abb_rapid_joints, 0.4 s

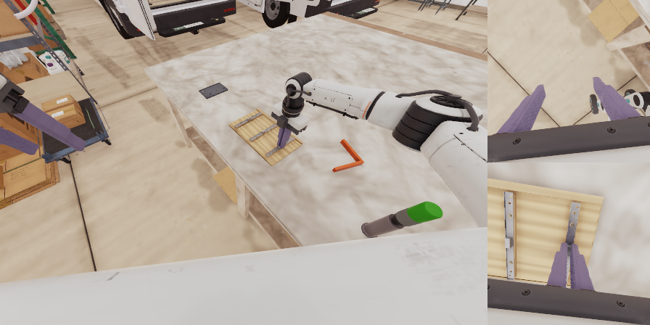R joints 76 28 -90 61 -98 78 93, 577 -215 33, 0 0 -100, -85 -53 0, 7. L joints 77 73 -51 112 -89 109 -143, 413 380 287, 15 0 -99, 0 -100 0, 90. Torso joints 359. Base. Camera 140 -7 557, 56 -6 -82, -11 -99 0
T_ROB_R: MoveAbsJ [75.8,27.5,-89.9,61.4,-97.9,78.4,92.7], vmax, fine, tool0;
T_ROB_R: g_MoveTo 6.8;
T_ROB_L: MoveAbsJ [76.5,73.4,-51.2,112.1,-88.9,108.8,-143.3], vmax, fine, tool0;
T_ROB_L: g_MoveTo 89.7;
Set_torso [359.4];
Set_base [0.0,0.0,0.0];

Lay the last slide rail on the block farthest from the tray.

T_ROB_R: MoveAbsJ [75.5,28.2,-90.1,63.7,-98.7,77.8,95.0], vmax, fine, tool0;
T_ROB_R: g_MoveTo 0.0;
T_ROB_L: MoveAbsJ [76.6,73.4,-51.2,112.1,-88.9,108.9,-143.4], vmax, fine, tool0;
Set_base [0.3,0.0,0.0];
